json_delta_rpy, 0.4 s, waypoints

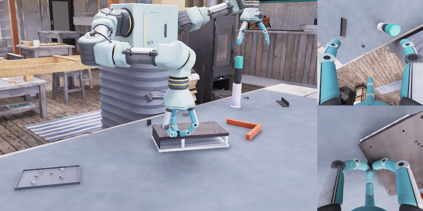R 566 -330 49, 0 1 -100, -5 100 1, 10, tips 0 -13 131, 12 8 133, -11 5 132. L 373 330 296, 0 0 -100, 0 -100 0, 142, tips 0 82 147, 71 -41 147, -71 -41 147. Base. Camera 1189 -981 389, -71 65 -26, 67 74 1

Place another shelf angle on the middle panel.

{"right": {"position": {"x": 0.3, "y": 0.2, "z": 4.7}, "grip": 0.18, "thumb": {"thumb_x": 0.0, "thumb_y": -9.7, "thumb_z": 1.3}, "index": {"index_x": 7.0, "index_y": 3.2, "index_z": 0.0}, "middle": {"middle_x": -7.6, "middle_y": 6.3, "middle_z": 1.0}}, "left": {"position": {"x": 0.2, "y": 0.0, "z": -0.1}, "rotation": {"roll": 0.2, "pitch": 0.0, "yaw": 0.0}}}
